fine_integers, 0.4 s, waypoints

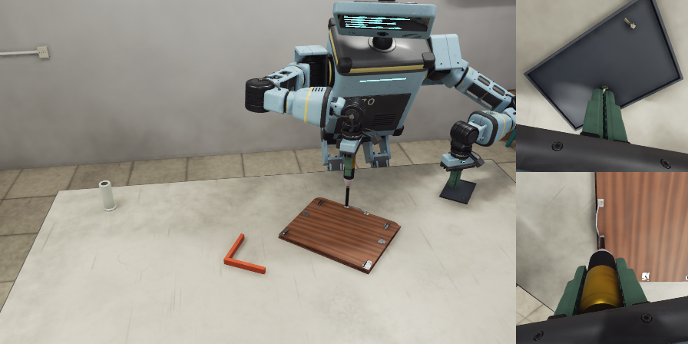R 462 -184 171, 0 1 -100, 89 -46 0, 35. L 364 240 15, 0 0 -100, 15 -99 0, 2. Base. Camera 1791 -573 995, -85 6 -52, 8 100 -3
46243,-18392,17089,-26734,-16309,-110,3467,36381,24041,1500,31319,2370,9,164,0,0,0

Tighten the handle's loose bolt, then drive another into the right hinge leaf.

46245,-18393,16684,-26721,-16299,-94,2476,36349,24063,1402,31327,2379,-5,7,9,-19,-1
